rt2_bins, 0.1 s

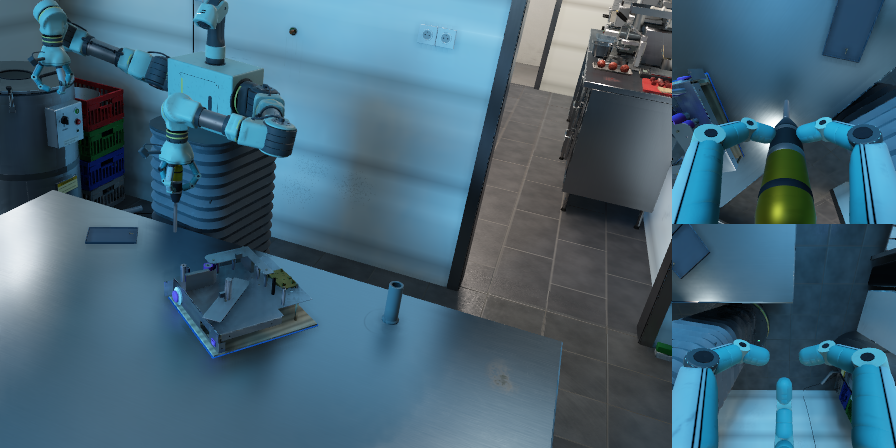R 356 -370 348, 0 0 -100, -34 -94 0, 36, tips 0 -26 133, 23 13 133, -22 13 133. L 434 207 215, 4 1 -100, -12 -99 -1, 28, tips 0 23 132, 18 -8 132, -20 -13 133. Base. Camera 1705 1381 1025, -79 -41 -46, -50 86 11

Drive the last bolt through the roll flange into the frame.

0 128 128 128 128 128 128 190 128 128 128 128 128 128 128 128 128 128 111 123 128 128 119 231 128 128 128 128 128 128 127 128 128 128 128 128
